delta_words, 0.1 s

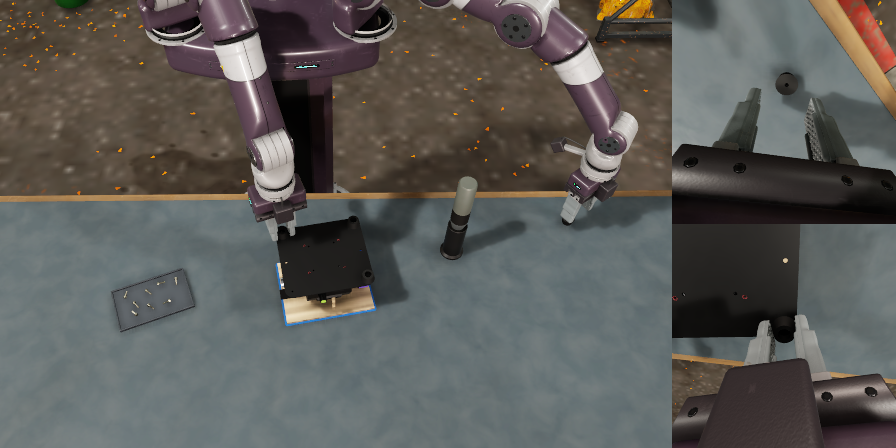R -109 970 702, 0 100 0, -94 0 -35, 23. L 499 1044 806, 0 100 0, 81 0 58, 46. Base. Camera 1101, 0 81 59, 100 1 0

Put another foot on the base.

R down 2 away 1 close 4 L right 0 B500500500
